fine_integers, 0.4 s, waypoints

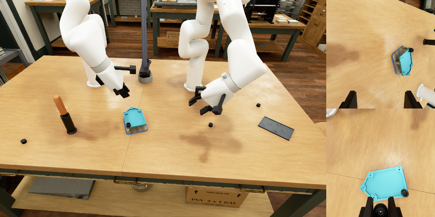R 450 -21 976, -22 38 -90, 97 18 -17, 20. L 493 305 945, -3 -66 -75, -1 -75 66, 64. Camera 1093 190 1427, -76 -4 -64, -7 100 1
45009,-2108,97571,-17722,-20461,-1969,1990,49283,30461,94537,24206,-275,-377,6351

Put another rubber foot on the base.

40990,-3756,89354,-11586,-25381,-1743,5,46733,35976,90317,26493,-8555,1137,6350
